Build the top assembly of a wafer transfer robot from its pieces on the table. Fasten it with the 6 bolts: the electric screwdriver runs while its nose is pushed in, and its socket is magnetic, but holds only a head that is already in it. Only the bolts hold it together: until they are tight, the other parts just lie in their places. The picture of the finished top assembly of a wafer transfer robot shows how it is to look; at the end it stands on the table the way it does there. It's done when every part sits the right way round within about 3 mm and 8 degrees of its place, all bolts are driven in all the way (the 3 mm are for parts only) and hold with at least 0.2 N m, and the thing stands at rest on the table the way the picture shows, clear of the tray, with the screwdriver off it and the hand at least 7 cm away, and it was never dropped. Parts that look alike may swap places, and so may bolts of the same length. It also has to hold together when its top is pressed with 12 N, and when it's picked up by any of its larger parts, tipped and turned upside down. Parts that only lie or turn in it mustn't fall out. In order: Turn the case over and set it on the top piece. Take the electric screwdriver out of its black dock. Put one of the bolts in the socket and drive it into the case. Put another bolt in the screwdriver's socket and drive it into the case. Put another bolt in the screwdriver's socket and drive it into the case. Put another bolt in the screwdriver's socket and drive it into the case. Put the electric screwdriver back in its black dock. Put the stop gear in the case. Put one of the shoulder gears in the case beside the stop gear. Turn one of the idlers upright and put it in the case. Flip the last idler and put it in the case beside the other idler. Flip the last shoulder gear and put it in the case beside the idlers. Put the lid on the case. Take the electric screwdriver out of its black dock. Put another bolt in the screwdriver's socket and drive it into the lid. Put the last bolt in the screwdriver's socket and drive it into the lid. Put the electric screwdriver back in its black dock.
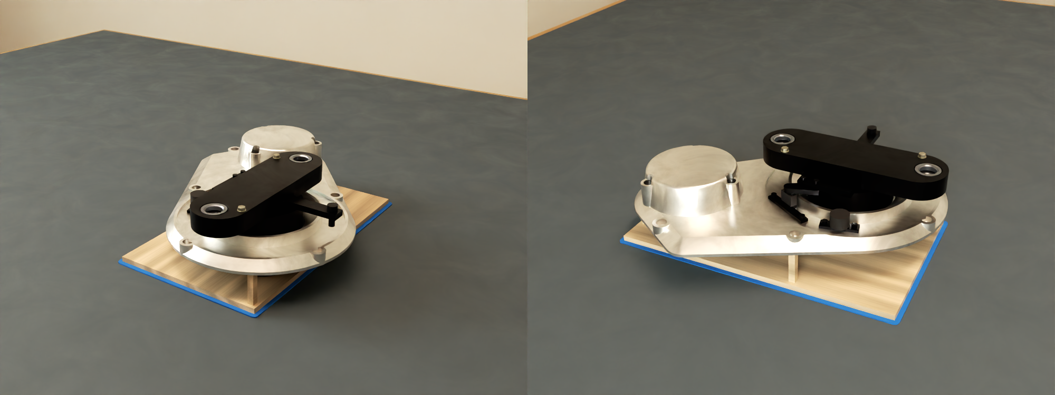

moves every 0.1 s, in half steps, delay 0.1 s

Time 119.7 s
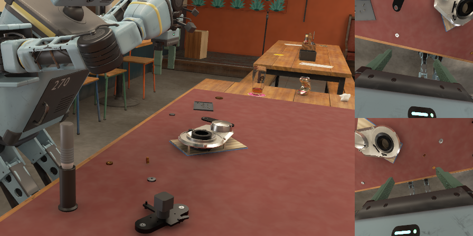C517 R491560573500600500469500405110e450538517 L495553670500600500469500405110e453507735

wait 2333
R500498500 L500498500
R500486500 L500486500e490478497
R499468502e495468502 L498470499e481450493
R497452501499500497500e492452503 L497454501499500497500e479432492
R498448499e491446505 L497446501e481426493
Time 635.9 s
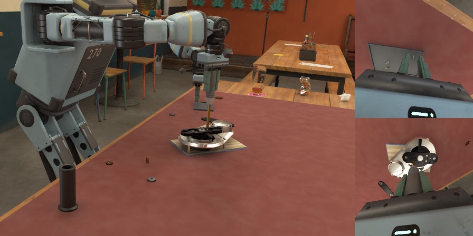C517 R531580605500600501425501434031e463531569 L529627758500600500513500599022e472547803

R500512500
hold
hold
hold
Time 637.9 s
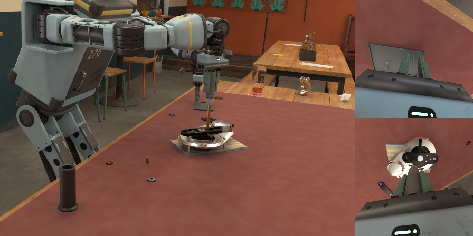C517 R531581605500600501425501434031e463535569 L529627758500600500513500599022e472547804

hold
hold
R501514498
hold
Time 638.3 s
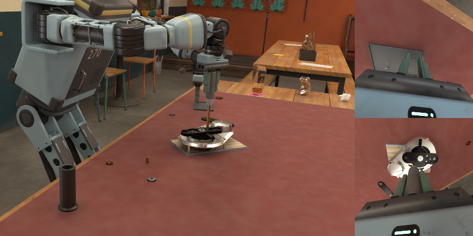C517 R531581605500600501425501434031e463536569 L529627758500600500513500599022e472547804

hold
hold
hold
hold
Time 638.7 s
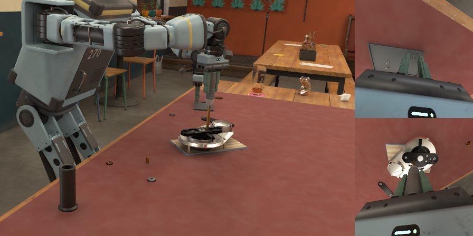C517 R531581605500600501425501434031e464536569 L529627758500600500513500599022e472547804

L500500500500500500489
L503502499500496500500
L503504499500490500500
R500514500 L503508499500486500500
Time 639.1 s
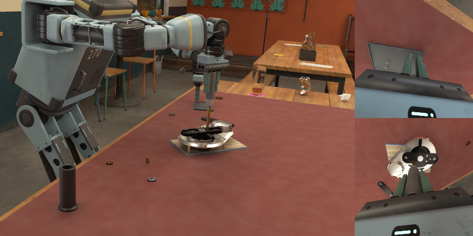C517 R531581605500600501425501434031e464536569 L530628758500600500511500599011e472547804

L502508501500482500500
L500508500500480500500
L501508498500482500500
L503510499500488500500
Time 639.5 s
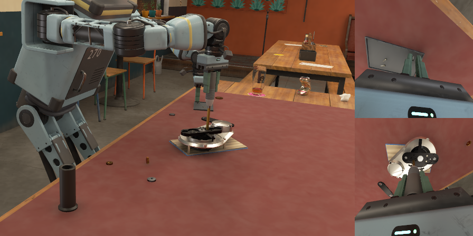C517 R531581605500600501425500434031e464536569 L530629758501600500497500600011e473548803

L502508501
L502508501
L503508499
L501508498
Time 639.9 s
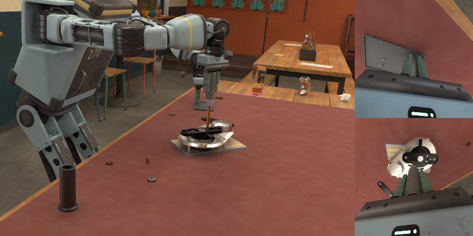C517 R531582605500600501426500433031e464536569 L530631758501600500493500600011e473549803

R498514499 L501508498
L500508500
L500506500
R501514498 L500500500
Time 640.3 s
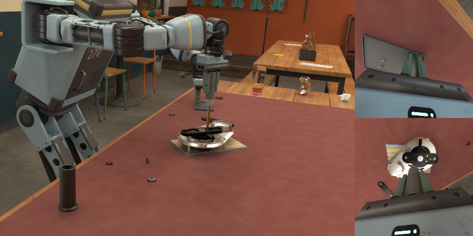C517 R531582605501600501425501434031e463536569 L530632758501600500493500600011e473549803

hold
hold
hold
hold
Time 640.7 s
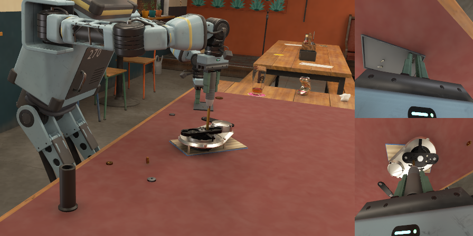C517 R531582605500600501425501434031e463536569 L530632758501600500493500600011e473549803

hold
L502500501500500500489
hold
hold
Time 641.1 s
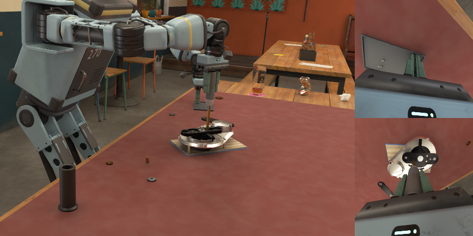C517 R531582605500600501425501434031e463536569 L530632758501600500493500600002e473549803

L501502498
hold
hold
hold
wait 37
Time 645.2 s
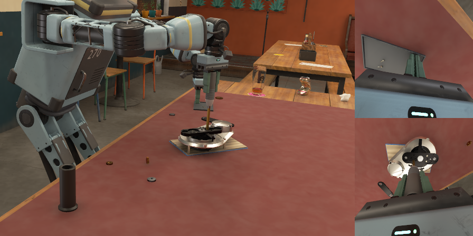C517 R531582605500600501425501434031e463536569 L530632758501600500493500600002e473549803

hold
hold
hold
hold
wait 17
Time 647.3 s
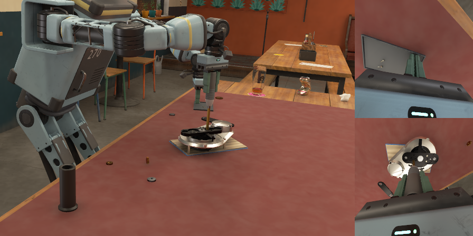C517 R531582605500600501425501434031e463536569 L530632758501600500493500600002e473549803

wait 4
R500512500 L500496500
R500506500 L501484498
R500498500 L501470494499494502500
R498488499 L500464482494480504500
R498476499 L496464467490466506500
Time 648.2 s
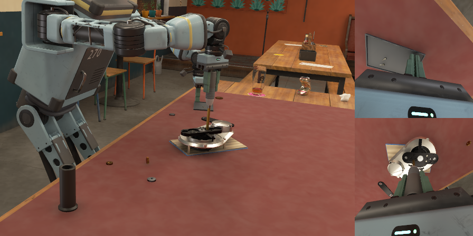C517 R531580605500600501425500434031e463535569 L530627757500600499489501599002e473547803

R497454501 L494470453487452509500
R493438510 L493476446484444510500
R483434530 L493480446483440512500
R472430549 L494482444484440515500
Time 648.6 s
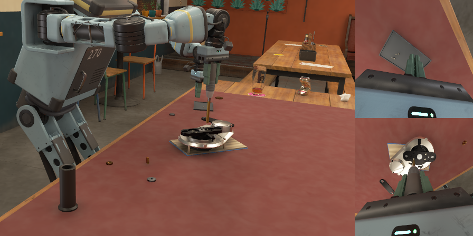C517 R530572606500600501425501434031e464532569 L529622748496599489458508590002e474548802

R462434560e500450509 L494482444484440519500
R460440565e497438510 L494478444486442520500
R455446569e497438514 L494478444487442523500
R455460569 L491480445486442524500
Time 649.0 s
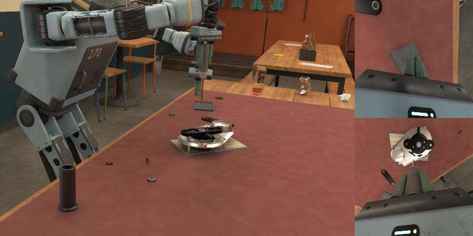C517 R522557620500600501425501434031e464518572 L527617734491596474418508557002e477550800

R463478558 L495478446488442525500
R474506541 L491484445489444528500
R488516521e501502503 L495480442490444531500
R497516505 L495480442489446532500
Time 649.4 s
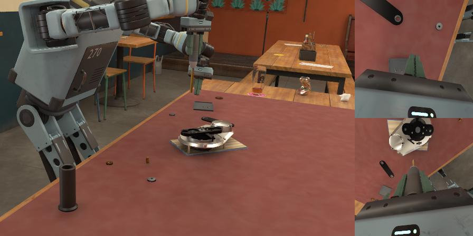C517 R515553630500600501425500434031e465517574 L526613723487591462402496521002e479552798

R500508500 L494482444491446533500
L491486445492448536500
L494480444491450538500
R500498500 L493482441492450540500
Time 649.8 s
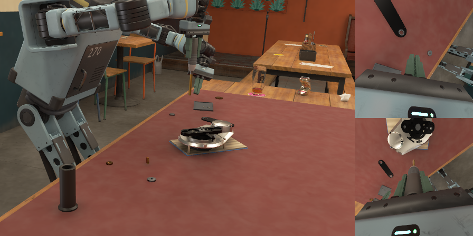C517 R514556631500600501425500434031e465517574 L525608709483583447408467478002e482555794

L493484441493450541500e519512485
L494486444492454543500
L492484443493456546500
L492482443495456547500
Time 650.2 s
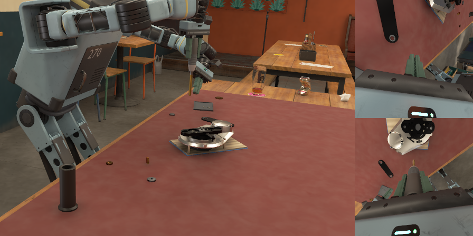C517 R514556631500600501425500434031e465518574 L523605698479575437432443454002e485558791

L492488443495456547500
L492490443494458548500
L492490443495462551500
L495490442497464552500
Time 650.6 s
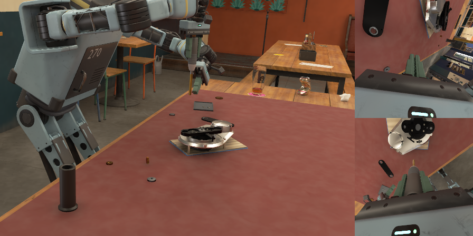C517 R514556631500600501425501434031e465518574 L522602685476564427475423441002e488562786

L495490442498464555500e518514473
Re498492499 L493490441498466555500
L493490441498468555500
L495492442497470556500
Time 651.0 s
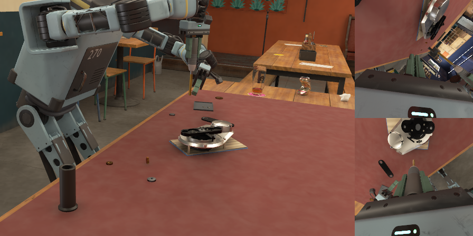C517 R514556631500600501425500434031e465517574 L521600672473552419523422442002e492565780

L494492444497472556500
L492492443498474559500
L494492444498478559500
L494494444500480560500e512516461
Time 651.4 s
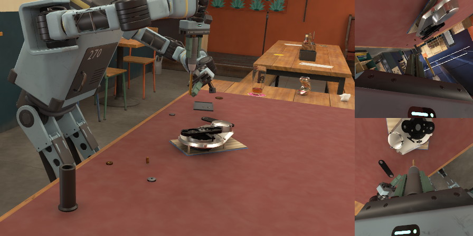C517 R514556631500600501425501434031e465517574 L519598659471538412566442453002e494570773

L494494444500482560500
L496492445500482560500
L491496445501486558500
L489496446499490548500
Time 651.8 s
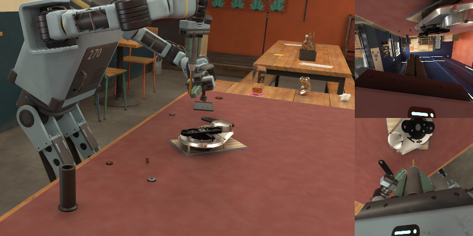C517 R514556631500600501425501434031e465517574 L518596645470522407593484466002e497576761

L489500450499494524500
L490504457501498507500
L492504467
L493504479
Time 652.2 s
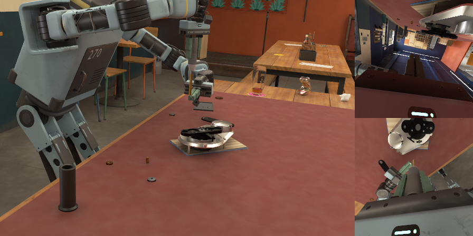C517 R514556631500600501425500434031e465517574 L516596636469516406595500469002e498578755

L496502489
hold
hold
hold
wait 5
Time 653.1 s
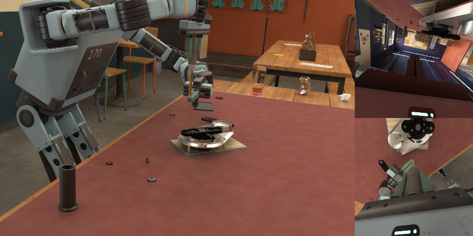C517 R514556631500600501425501434031e465517574 L515597633469517406595500469002e498579753

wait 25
L499498497
L498496495e505492498
L496492494
L499490497
L498492499
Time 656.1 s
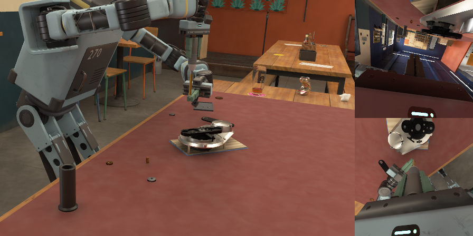C517 R514556631500600501425501434031e465517574 L515595631469517406595500469002e499578753

L500490500
L501488498
L501486498
L498486499
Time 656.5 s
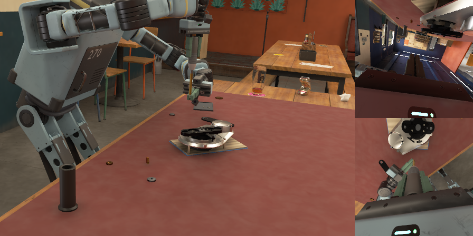C517 R514555631500600501425501434031e465516574 L515594631469517406595500469002e499577753

L498488499
L500488500
hold
hold
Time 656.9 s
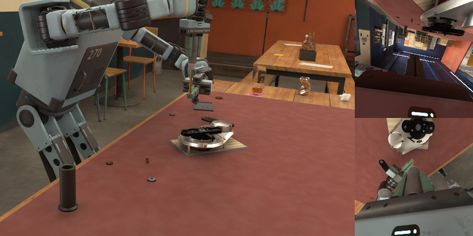C517 R514555631500600501425501434031e464516574 L514593631469518406595500469002e500576753

L501494498
hold
L500496500
L500504500
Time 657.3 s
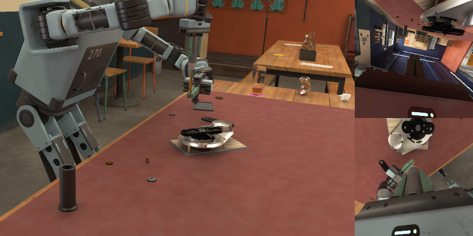C517 R514555631500600501425501434031e464516574 L515593631469518406595500469001e500576753

L498510499
L498508499
hold
hold
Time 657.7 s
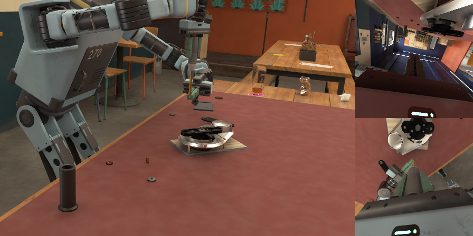C517 R514556631500600500425500434031e465516574 L515594631469517406595500469002e499577753

hold
hold
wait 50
L500500500500500500514
L500500500500500500509
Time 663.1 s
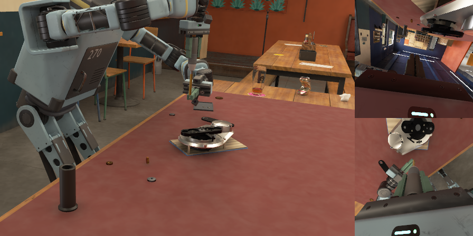C517 R514556631500600500425500434031e465517574 L515594631469517406595500469002e499577753

hold
hold
L501500503
L504498515
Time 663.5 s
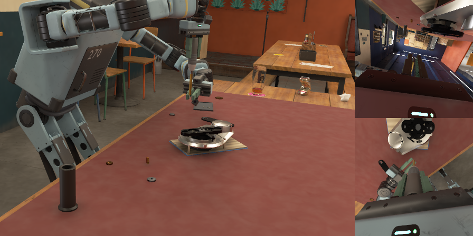C517 R514556631500600501425501434031e465517574 L515594631469517406595500469011e499577753

R503498495 L510496534500500500540
R512502479 L517496557504500500540
R525506463 L523500576513498500539
R537510442 L526504588521498499500e499450566
